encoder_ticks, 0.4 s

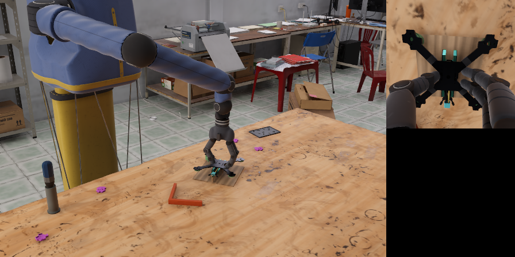R joints 86 -6 -116 83 -65 -3 152, 660 236 56, 0 -2 -100, 88 48 -1, 46, tips 0 -35 176, 15 33 178, -15 34 178. Torso joints 815. Base. Camera 1829 -928 893, -70 60 -38, 65 76 0
3023,1978,731,2997,1305,2019,3773,46,0,-35,176,15,33,178,-15,34,178,815,0,0,2048

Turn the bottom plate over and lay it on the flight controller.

3022,1978,731,2996,1304,2020,3772,43,0,-36,176,15,32,178,-15,33,178,815,0,0,2048
